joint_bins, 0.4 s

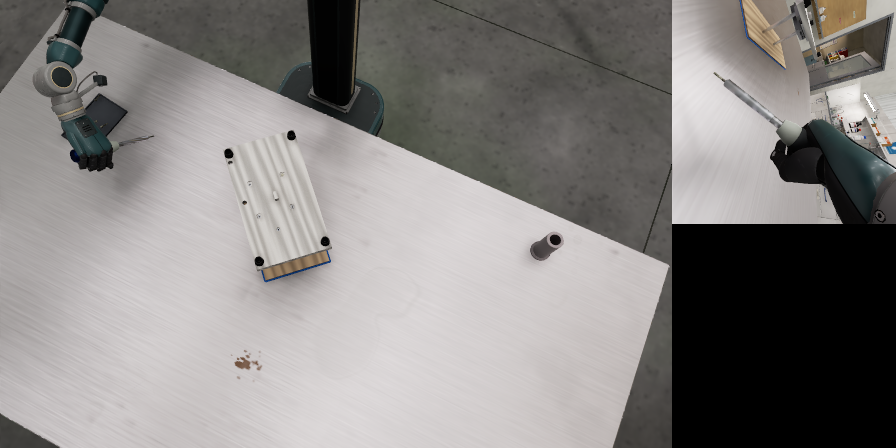R joints 42 48 -44 72 98 -48 -92, 655 -254 77, 52 0 -86, 18 98 11, 0, tips 35 64 102, 20 38 68, 5 36 68, -10 33 63, -22 31 60. Torso joints 695. Base. Camera 885 477 1310, -28 -13 -95, -44 90 1

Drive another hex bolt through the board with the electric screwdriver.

158 108 101 149 68 133 176 0 128 128 128 128 128 128 128 128 128 128 128 128 128 128 128 127 128 128 128
